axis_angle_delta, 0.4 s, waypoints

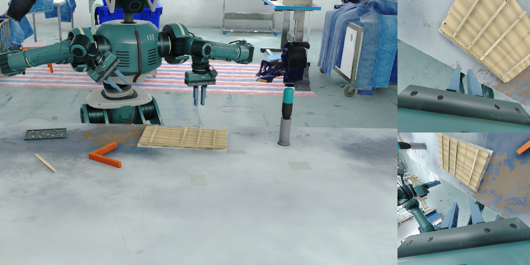R 400 -162 204, 0 69 -72, 1 -72 -69, 26. L 433 138 114, 0 0 -100, -11 -99 0, 16. Base. Camera 2124 -750 705, -83 44 -35, 46 89 3

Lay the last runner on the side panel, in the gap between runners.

right position: 5.2 -12.5 -4.4; rotation: -0.98 -0.12 0.18 15.3; gripper: 3.0
base: 0.0 0.0 0.0
